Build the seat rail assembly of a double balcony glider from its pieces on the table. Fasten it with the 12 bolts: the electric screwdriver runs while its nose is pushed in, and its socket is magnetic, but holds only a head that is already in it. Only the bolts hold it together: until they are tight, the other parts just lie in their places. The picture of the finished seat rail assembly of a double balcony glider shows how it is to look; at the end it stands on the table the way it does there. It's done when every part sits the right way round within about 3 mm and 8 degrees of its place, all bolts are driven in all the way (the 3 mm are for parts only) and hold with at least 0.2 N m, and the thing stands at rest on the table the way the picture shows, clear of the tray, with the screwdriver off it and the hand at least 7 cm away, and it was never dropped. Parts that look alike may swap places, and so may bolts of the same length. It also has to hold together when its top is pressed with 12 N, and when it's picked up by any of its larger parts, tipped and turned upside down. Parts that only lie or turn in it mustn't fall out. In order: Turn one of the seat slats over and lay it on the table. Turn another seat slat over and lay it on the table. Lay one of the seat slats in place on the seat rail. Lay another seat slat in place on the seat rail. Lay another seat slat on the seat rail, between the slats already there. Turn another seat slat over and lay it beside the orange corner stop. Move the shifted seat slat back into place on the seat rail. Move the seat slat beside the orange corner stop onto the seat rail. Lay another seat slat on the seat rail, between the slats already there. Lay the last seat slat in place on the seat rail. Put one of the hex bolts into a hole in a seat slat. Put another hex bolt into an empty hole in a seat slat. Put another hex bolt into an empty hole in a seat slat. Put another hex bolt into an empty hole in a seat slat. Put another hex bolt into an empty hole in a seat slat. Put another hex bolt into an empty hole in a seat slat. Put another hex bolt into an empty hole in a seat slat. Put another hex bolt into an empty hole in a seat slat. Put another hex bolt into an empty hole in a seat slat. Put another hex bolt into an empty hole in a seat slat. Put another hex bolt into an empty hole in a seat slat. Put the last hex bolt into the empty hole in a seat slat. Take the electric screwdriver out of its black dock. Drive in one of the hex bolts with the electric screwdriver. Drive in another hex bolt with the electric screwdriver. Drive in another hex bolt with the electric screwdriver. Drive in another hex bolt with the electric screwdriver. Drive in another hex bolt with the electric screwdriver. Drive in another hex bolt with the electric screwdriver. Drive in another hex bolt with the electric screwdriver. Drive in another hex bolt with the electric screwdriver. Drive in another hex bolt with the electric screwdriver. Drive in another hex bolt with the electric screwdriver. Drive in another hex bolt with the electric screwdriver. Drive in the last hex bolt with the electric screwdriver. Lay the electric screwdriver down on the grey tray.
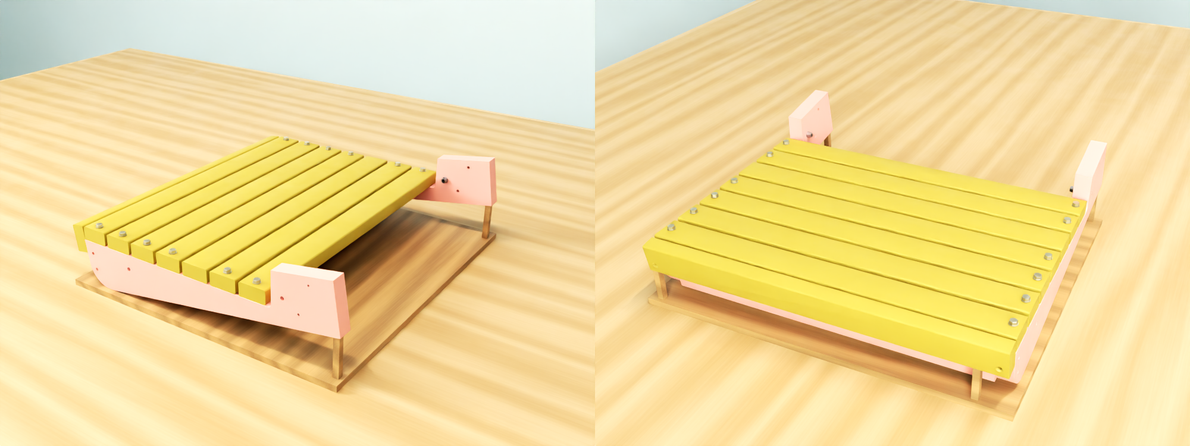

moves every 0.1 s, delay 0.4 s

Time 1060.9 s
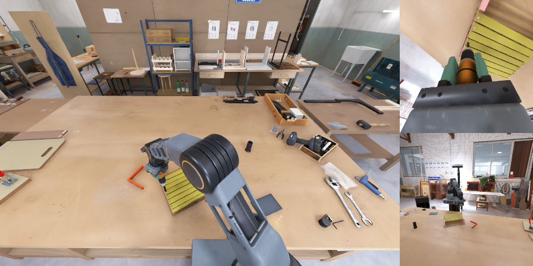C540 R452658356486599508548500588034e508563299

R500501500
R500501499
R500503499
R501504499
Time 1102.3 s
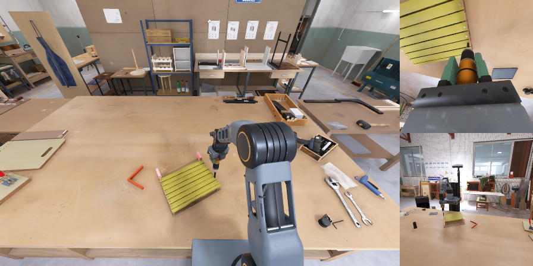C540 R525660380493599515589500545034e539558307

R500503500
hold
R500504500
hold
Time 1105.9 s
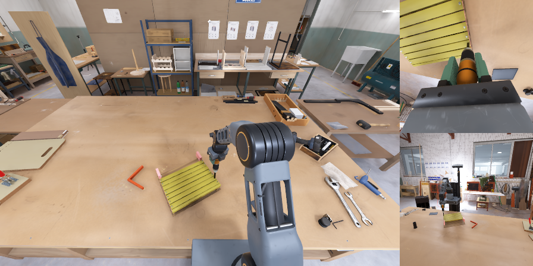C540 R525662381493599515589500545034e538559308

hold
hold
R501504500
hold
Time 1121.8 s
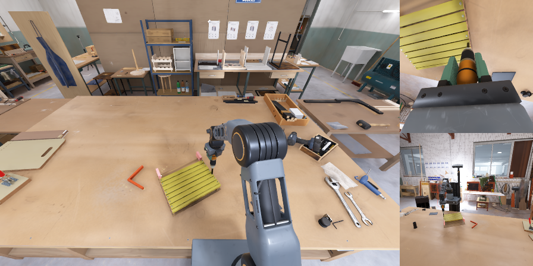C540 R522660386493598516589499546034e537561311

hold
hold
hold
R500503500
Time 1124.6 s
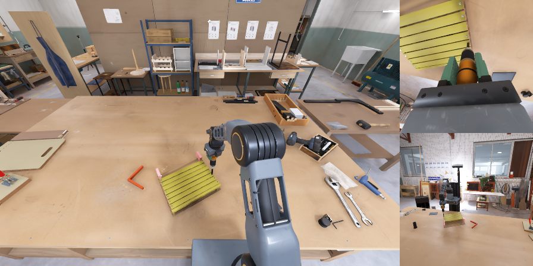C540 R521661387493599515589499546034e537562312

R500504500
hold
hold
hold
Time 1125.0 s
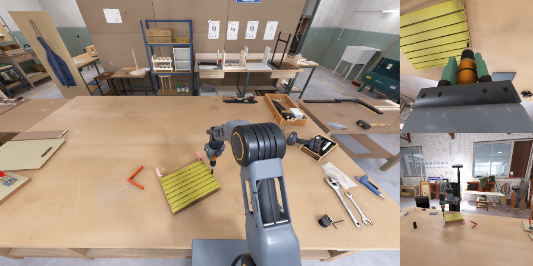C540 R521661387493599516589499546034e537562312

hold
R501504499
hold
hold
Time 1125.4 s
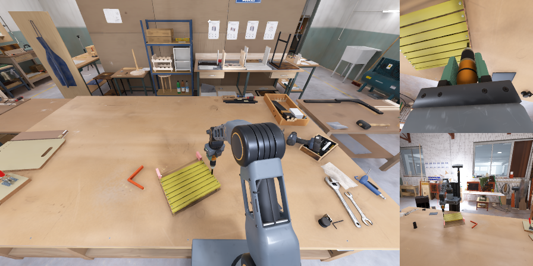C540 R521661387493599516589499546034e537562312

R500503500
R500504500
hold
R500505499
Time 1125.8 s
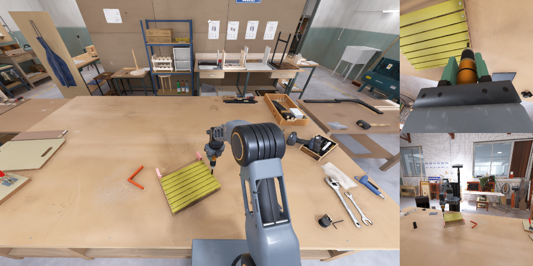C540 R522661387493599516588499547034e537562312

hold
hold
hold
hold
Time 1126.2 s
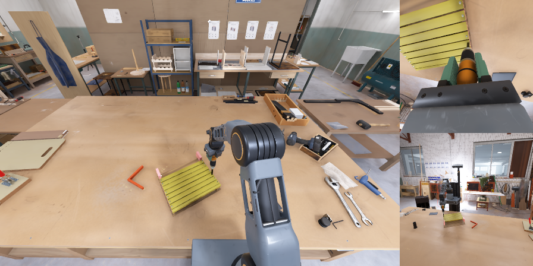C540 R521662387493599516589499546034e536562312

R501505500
hold
R500499500
hold
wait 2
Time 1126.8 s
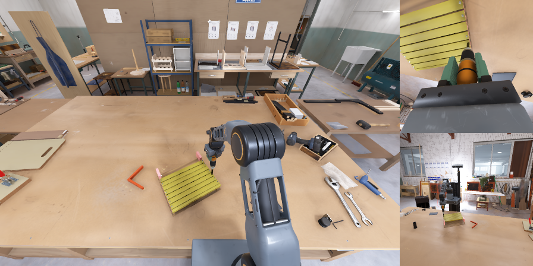C540 R522662387493599516589499546034e537562312

hold
hold
hold
R501500500
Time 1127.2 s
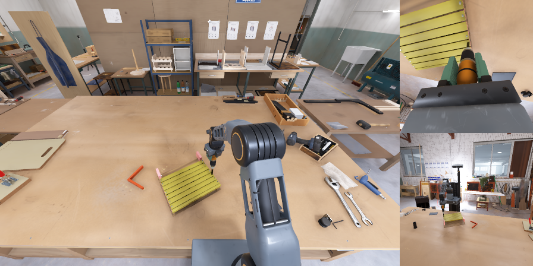C540 R521661387493599516589499546034e537562311

R501499500
hold
hold
hold
hold
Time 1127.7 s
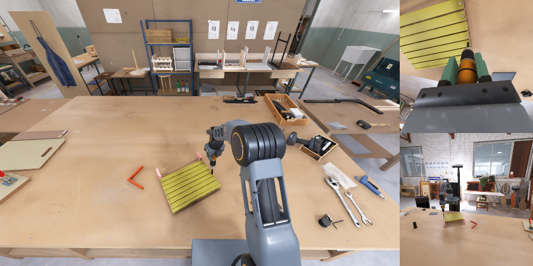C540 R522661387493599515589499546034e537562311

hold
hold
hold
hold
hold
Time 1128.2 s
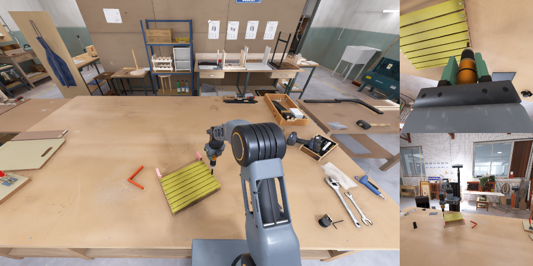C540 R522661387493599515589499546034e537562311

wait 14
R501499500
R501494500
R501489500
R499488503500499499500
R496493506
R493498510
R492499512500499500500
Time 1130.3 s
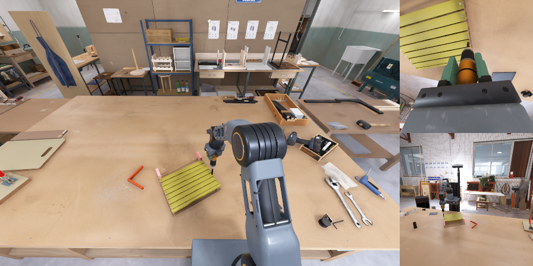C540 R522659386493599515589499546034e537561310

R493499511
R495499509500499500500
R498500505
hold
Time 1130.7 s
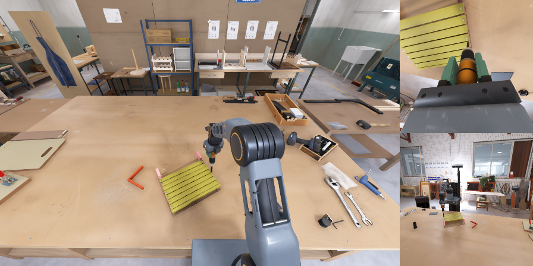C540 R520657390494599515588499547034e536562311

R500501500
R500501500
R500501500
R500501500
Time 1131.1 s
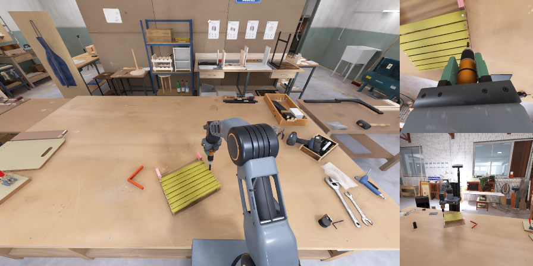C540 R518658393493599515588499548034e535565314

R500502499
R500504500
R500505500
R501505499
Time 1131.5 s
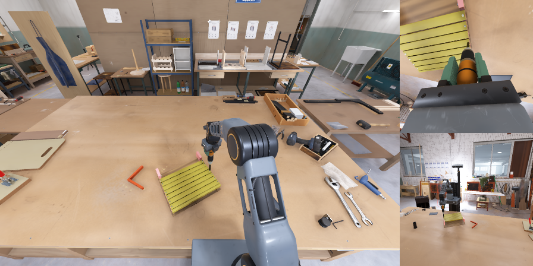C540 R518658393493599515588499548034e535565314

R501505499
hold
R501502501
R502500501
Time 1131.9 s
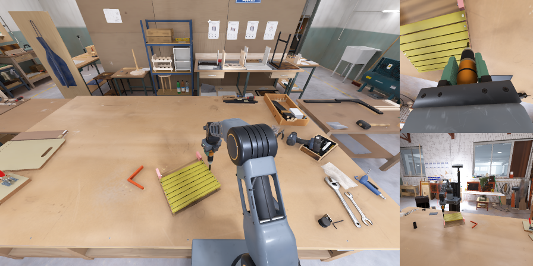C540 R518659393493599515588499548034e535566315

R501500499
hold
hold
R501500500
